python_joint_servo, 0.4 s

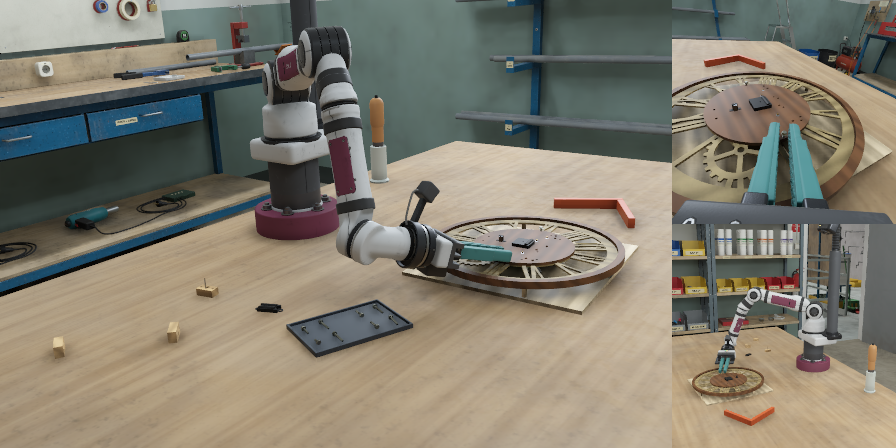R joints 32 71 87 50 93 -5, 462 -15 43, 41 87 -28, 90 -43 0, 10. Camera 939 -892 428, -65 69 -31, 74 67 -6
arm.servo_j([0.559, 1.242, 1.510, 0.868, 1.620, -0.086])
arm.gripper.move(0.010)

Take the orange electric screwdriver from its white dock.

arm.servo_j([0.559, 1.225, 1.526, 0.866, 1.621, -0.085])
